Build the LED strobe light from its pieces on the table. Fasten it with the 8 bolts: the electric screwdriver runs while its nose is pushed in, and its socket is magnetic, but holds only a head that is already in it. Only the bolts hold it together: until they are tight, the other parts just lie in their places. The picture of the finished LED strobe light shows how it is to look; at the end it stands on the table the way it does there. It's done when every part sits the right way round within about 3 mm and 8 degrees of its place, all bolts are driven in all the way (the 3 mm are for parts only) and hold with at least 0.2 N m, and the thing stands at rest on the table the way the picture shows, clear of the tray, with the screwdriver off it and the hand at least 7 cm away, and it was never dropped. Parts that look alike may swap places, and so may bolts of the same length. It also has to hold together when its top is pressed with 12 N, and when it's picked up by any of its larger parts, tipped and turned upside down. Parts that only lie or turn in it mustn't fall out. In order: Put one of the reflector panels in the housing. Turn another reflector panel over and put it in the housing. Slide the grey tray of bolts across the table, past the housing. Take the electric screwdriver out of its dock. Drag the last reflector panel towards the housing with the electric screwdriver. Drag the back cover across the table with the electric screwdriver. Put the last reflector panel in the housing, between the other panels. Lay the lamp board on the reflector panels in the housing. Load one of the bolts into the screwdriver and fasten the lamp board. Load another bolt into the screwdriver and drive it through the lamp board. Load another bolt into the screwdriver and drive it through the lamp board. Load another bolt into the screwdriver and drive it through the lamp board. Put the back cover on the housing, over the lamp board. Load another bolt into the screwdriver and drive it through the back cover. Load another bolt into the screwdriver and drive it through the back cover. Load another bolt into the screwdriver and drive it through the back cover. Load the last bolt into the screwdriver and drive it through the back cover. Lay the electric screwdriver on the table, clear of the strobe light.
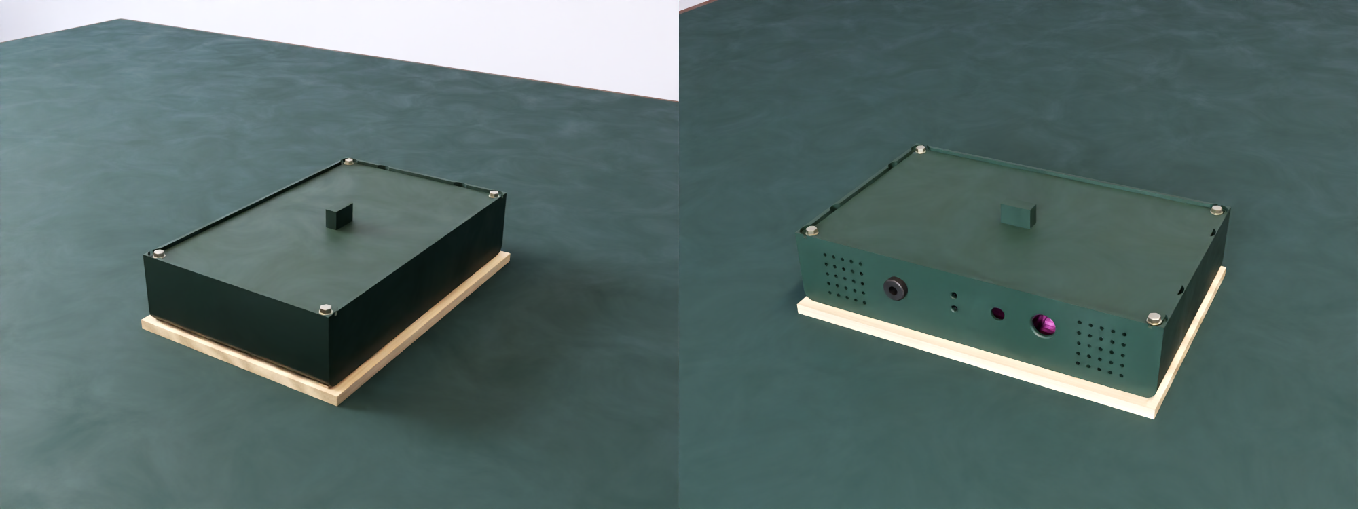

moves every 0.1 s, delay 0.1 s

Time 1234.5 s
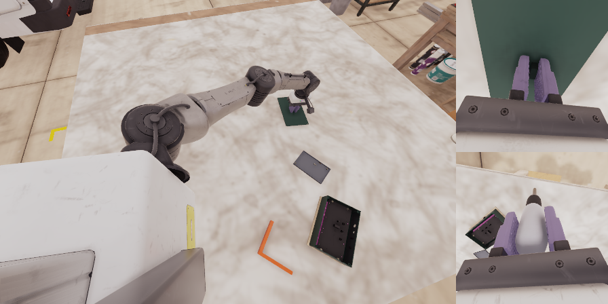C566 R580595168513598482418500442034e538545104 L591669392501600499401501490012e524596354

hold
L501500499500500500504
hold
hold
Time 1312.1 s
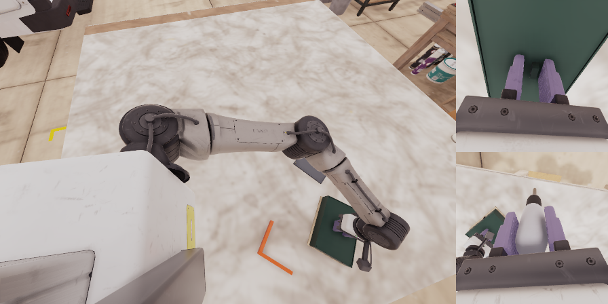C566 R580595168513598482418500442034e538544104 L606662244500600498412501548024e552594302

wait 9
R499499502 L499499500
R498499507 L499495500
R496500515 L500489500
R495500527 L501481501
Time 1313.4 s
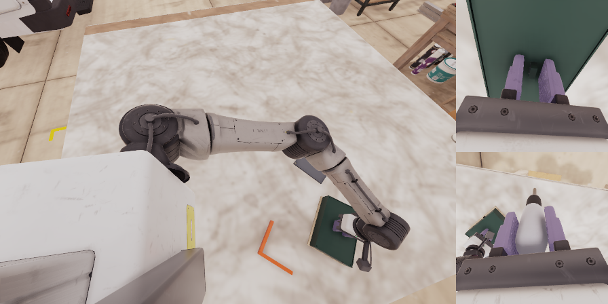C566 R579595169512598482418500442034e539544104 L605661244499600498412500548024e553593302

R494500537e522488527 L501476505500503500503e502484509
R492499544 L501477515500511500500
R490499547 L501484528501519499496
R489500547 L501495538501526499500
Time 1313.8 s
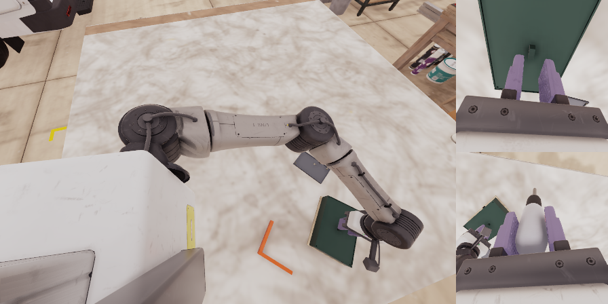C566 R576596183513598482418500442034e547541115 L606653247500600498416501554026e553588307

R489501546e522490542 L501502543500530499500
R490501546500501500500 L502504543500531499500
R491500545 L502504542500531499500
R491500546e515494545 L502505543500530499496e489496528
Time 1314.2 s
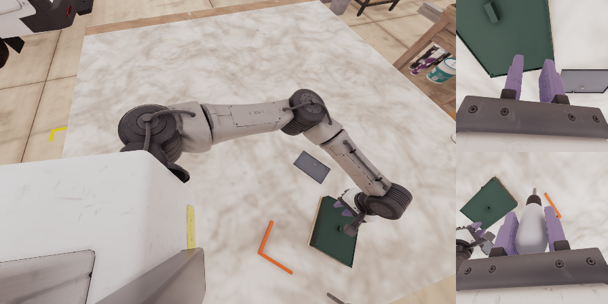C566 R571596206513597481418500443034e559537138 L607653266501600498450502587020e548587323

R490501546 L501505544501530499493
R489501547 L501503544501531498500
R489501546e509497547 L500503544500531498500
R490501546 L500503544500531499500
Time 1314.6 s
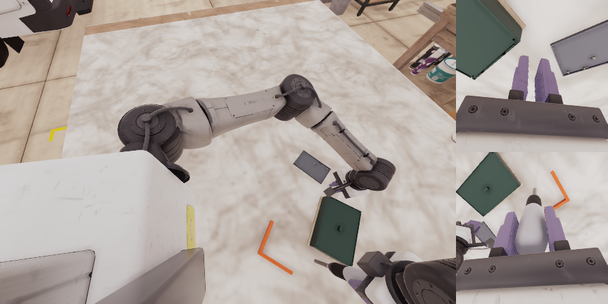C566 R568596223513597481418500443034e563535153 L607654283502600498487502599013e544585332

R491501547 L501504544501531499497
R491501546e501500547 L502505544501530498506
R491500546 L502505541501528499500
R491500547 L501503532500523499500
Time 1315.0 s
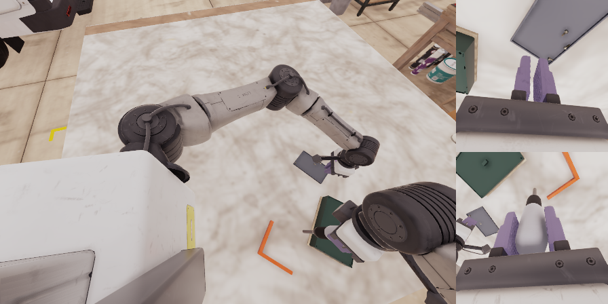C566 R563598246513597481418500443034e565535179 L608656304504600497537502593009e537585343

R491500547e495503546 L501501521500516499500e494497508
R491500545 L501500511500509499500
R492503540
R494509528 L500500501
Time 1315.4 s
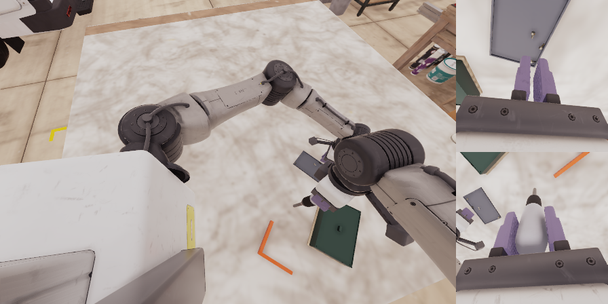C565 R559599266513597481418500443034e562538198 L608657312504600496556501583009e535585346

R497511516e496506516
R500508506
R501503501
hold
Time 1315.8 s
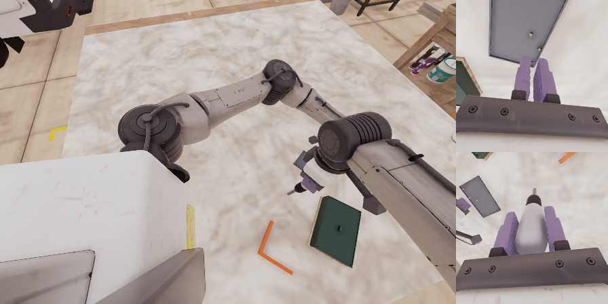C566 R558602272513597482418500443034e561539202 L608656312504600496555501583009e535585346

hold
hold
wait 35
L500503499
L501507499500501500500
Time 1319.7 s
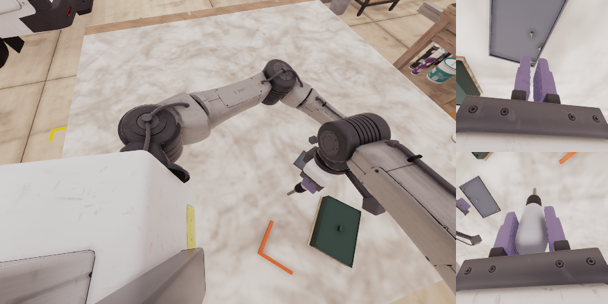C566 R558602272513597482418500443034e562540202 L608656312504600496555501583009e535585346

L502515497501501501500
L503523496501501501500
L503527495501502501500
L502527495
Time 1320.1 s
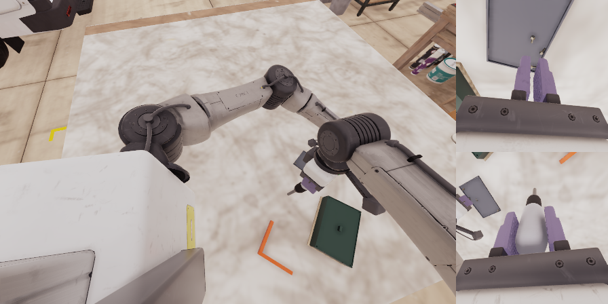C566 R558602272513597482418500443034e561540202 L609664310503600496557501582009e537590341

L501522497500502500500
L501516499500501500500e503506493
L501509500
L501504500
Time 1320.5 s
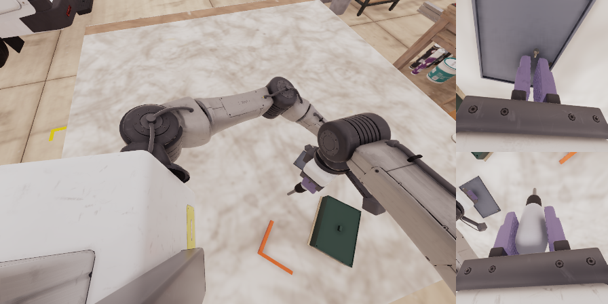C566 R558602272513597482418500443034e562539202 L609672309502600497558502581009e538594338

L500502501
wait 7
L500501500
hold
hold
hold
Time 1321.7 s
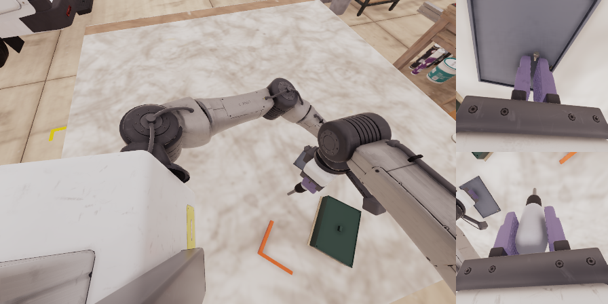C566 R558602272513597482418500443034e562539202 L609673309502600497558501581009e539594338

hold
hold
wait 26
L499500500
L498499501
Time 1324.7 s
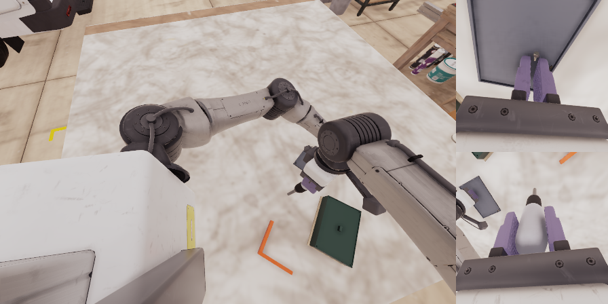C566 R558602272513597482418500443034e561539202 L609673309502600497558501581009e538594338

L498499502
L500500501
hold
L500501499500500500497
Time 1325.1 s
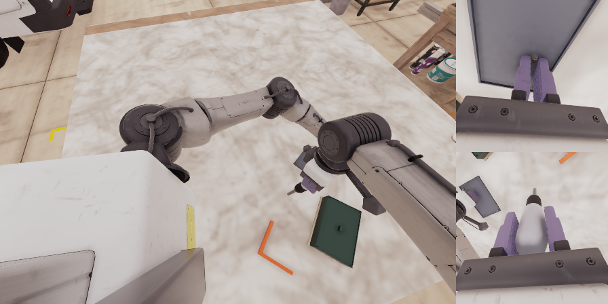C566 R558602272513597482418500443034e562539202 L609673310502600497558501581009e538594338

hold
hold
hold
L500501500500500500497
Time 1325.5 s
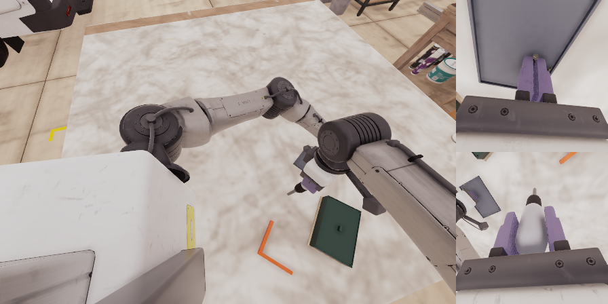C566 R558602272513597482418500443034e561539202 L609673310502600497558501581003e538594338

hold
hold
L500500499500500500504
hold
hold
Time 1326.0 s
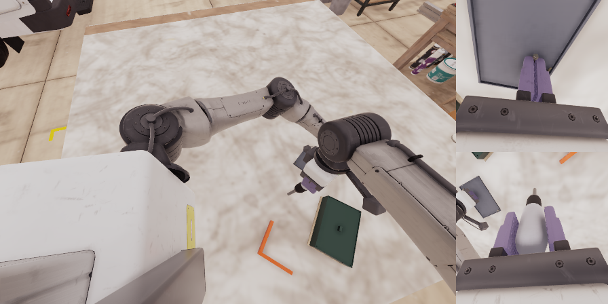C566 R558602272513597482418500443034e562539202 L609673310502600497558501581002e538594338

hold
hold
hold
hold
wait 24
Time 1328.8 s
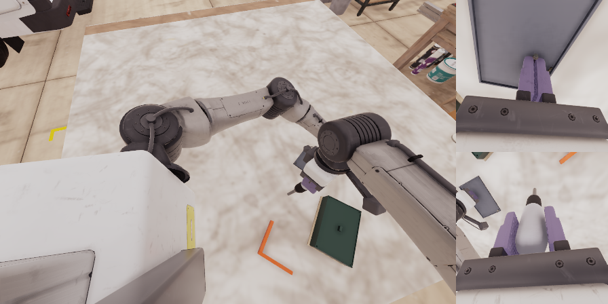C566 R558602272513597482418500443034e562539202 L609673310502600497558501581002e538594338

hold
hold
hold
hold
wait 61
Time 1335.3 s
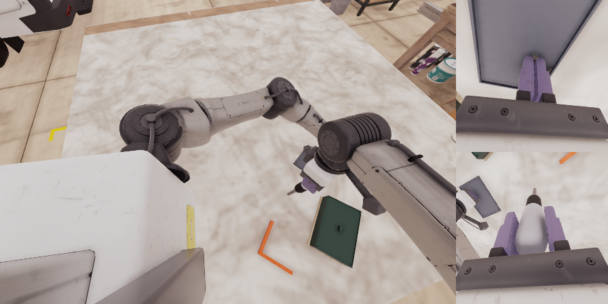C566 R558602272513597482418500443034e562539202 L609673310502600497558501581002e538594338

hold
hold
hold
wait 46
L500499500
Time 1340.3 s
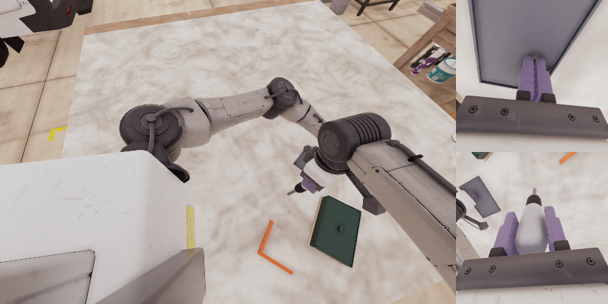C566 R558602272513597482418500443034e562539202 L609673310502600497558501581002e538594338

L500494501
L500487501500502500500
L497480501502509502500
L494478501505516503500
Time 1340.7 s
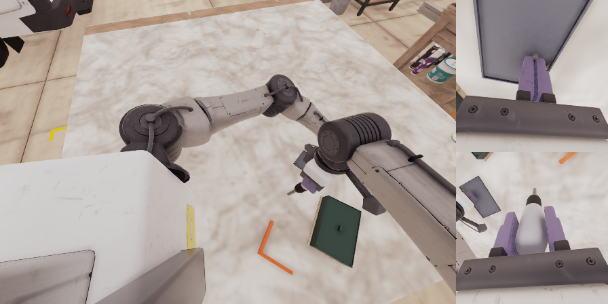C566 R558602272513597482418500443034e562539202 L609669310502600497560501580002e538592339

L491485501508523505500
L489495500510529506500
L489498500510531506500e505490495
L489498501510531506500
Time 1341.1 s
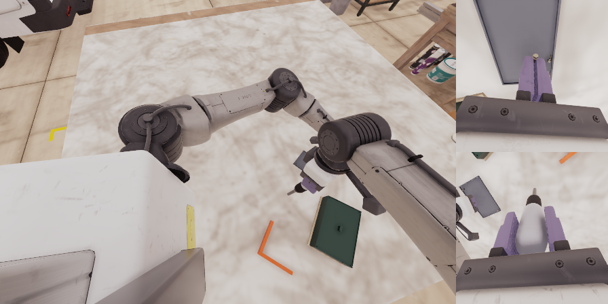C566 R558603272513597482418500443034e562540202 L604665310496599512588498547002e539587340

L490497502511531504500
L490498501512532503500
L490498501512531501500
L491498501511531500500e500489504
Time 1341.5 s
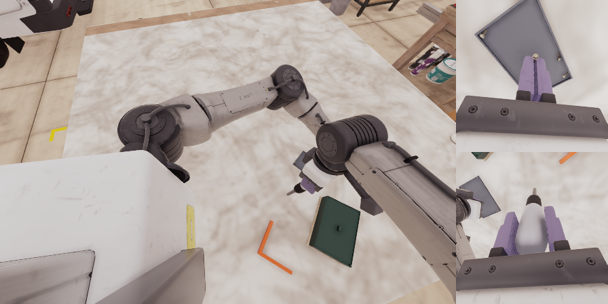C566 R558603272513597482418500443034e562540202 L599665310502595530600498502002e540584340

L492498502511531499500
L493498501511531497500
L493498500511531496500
L492498499511531495500
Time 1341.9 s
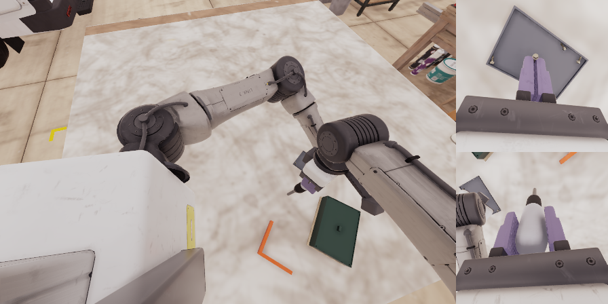C566 R558603272513597482418500443034e562540202 L596664311519590539592497461002e539580343

L492497498509531494500e493490511
L492497497508531492500
L493496497507531491500e483503520
L492497497506531490500e478509524
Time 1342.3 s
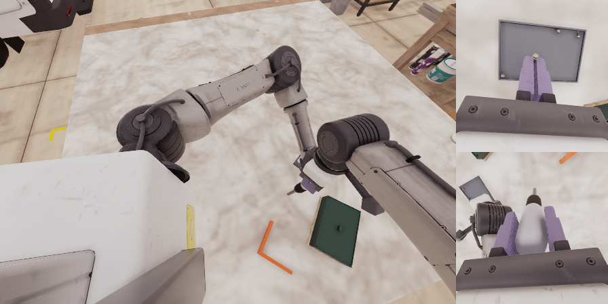C566 R558602272513597482418500443034e562540202 L592661309549580534560497420002e533577350

R501497502 L492497497505531490500e473512526
R504494505 L493497496505531489500
R510491510 L493497495503531488500
R514491514 L491498494501532488500e465512525
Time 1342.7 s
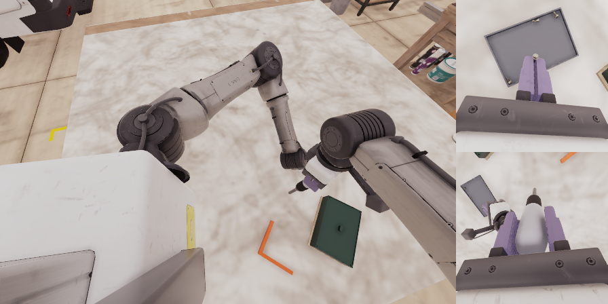C566 R559601273513597482418500443034e561539203 L589660308570570515523498403002e525579358

R516490517 L490496495499531488500
R515492517 L491497496499528489500
R510496510 L495498498499518494500
R504498503
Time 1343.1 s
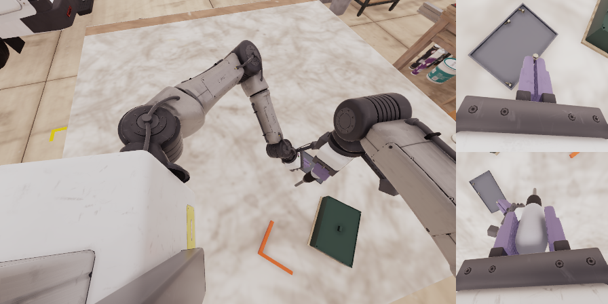C565 R565598280513597482418500443034e560541208 L585660306580558482480497402002e512584367

hold
hold
hold
hold
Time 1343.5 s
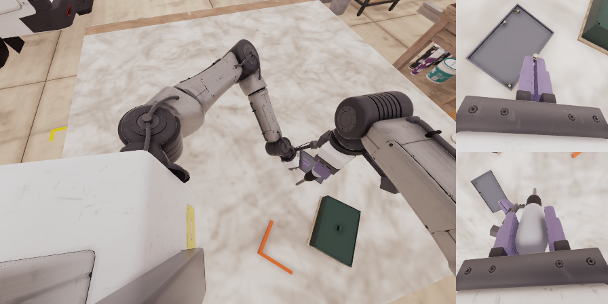C566 R566598280513597482418500443034e559541209 L585660306579557480478497403002e510584368

hold
hold
R500500501 L499500499500503498500
R501507502 L496498497498514494500
R502512503 L492497496497523491500
